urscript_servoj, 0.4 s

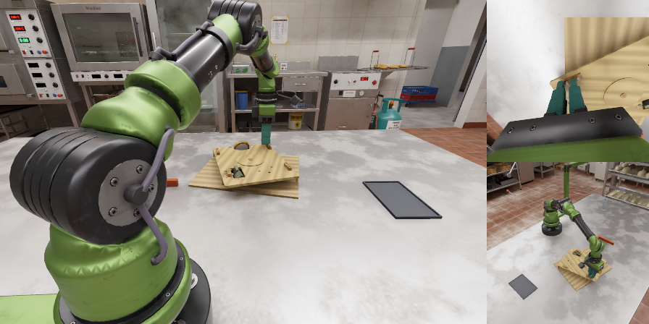R joints 28 58 14 52 -37 84 -126, 536 -217 60, 0 -1 -100, -100 7 0, 11. Camera -174 -122 314, 90 -2 -43, -3 -100 -1
servoj([0.4860, 1.0180, 0.2360, 0.9120, -0.6396, 1.4579, -2.2021])
rq_move(224)

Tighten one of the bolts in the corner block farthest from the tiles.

servoj([0.5284, 1.0130, 0.3166, 0.9359, -0.7062, 1.4551, -2.6838])
